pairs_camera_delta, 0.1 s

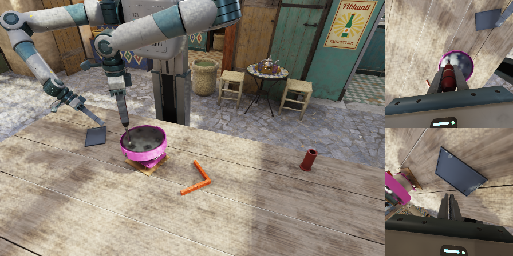R -468 -27 1097, 65 63 43, -46 -12 88, 5. L -249 -43 786, -2 80 60, -27 -58 77, 30. Base. Camera 698, 2 -81 -59

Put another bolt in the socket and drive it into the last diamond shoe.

R: position x=-7 y=-8 z=+20 rotation rx=+14.9 ry=+6.9 rz=+12.1 grip=+2 | L: position x=+0 y=-1 z=+0 grip=-10 | base forward=+0 left=+0 turn_left=+0.0
